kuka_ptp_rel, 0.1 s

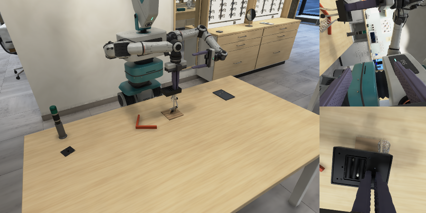R joints 106 12 -97 92 -74 86 -97, 426 5 208, 0 1 -100, 8 100 0, 7. L joints 27 95 -53 101 -1 91 -26, 286 280 277, -16 -99 -1, 0 -1 100, 85. Torso joints 334. Base. Camera 1342 -708 784, -71 46 -53, 56 83 -3

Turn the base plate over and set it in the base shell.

R: GRIP(22.2)
